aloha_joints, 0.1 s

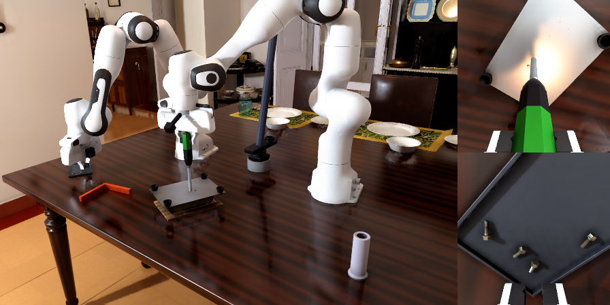R joints -8 24 -16 141 22 17 -150, 476 -576 37, 0 0 -100, -96 -28 0, 12. L joints 31 0 15 133 -2 47 61, 415 -5 241, 2 1 -100, 23 -97 -1, 28. Camera 1250 854 632, -73 -59 -35, -63 78 -2
[0.538, 0.003, 0.268, 2.320, -0.033, 0.812, 1.057, 0.35, -0.140, 0.426, -0.271, 2.456, 0.387, 0.295, -2.612, 0.15]

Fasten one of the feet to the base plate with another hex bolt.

[0.539, 0.008, 0.268, 2.331, -0.036, 0.794, 1.060, 0.00, -0.153, 0.458, -0.252, 2.445, 0.416, 0.274, -2.592, 0.15]
